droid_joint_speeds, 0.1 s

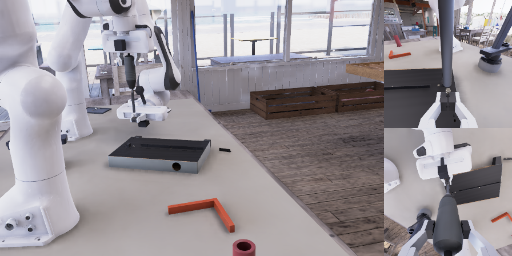R joints 30 -7 31 126 4 58 9, 308 95 329, 2 3 -100, 76 -64 0, 38. L joints 4 24 9 147 71 83 10, 311 103 114, -49 -86 -11, -87 50 0, 2. Camera 260 -1189 486, 19 93 -31, 98 -21 -4

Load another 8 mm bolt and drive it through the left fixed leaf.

[0.01, -0.03, 0.00, 0.09, 0.02, -0.06, -0.01, 1.00, 0.00, 0.00, 0.00, 0.00, 0.00, 0.00, 0.00, 0.95]
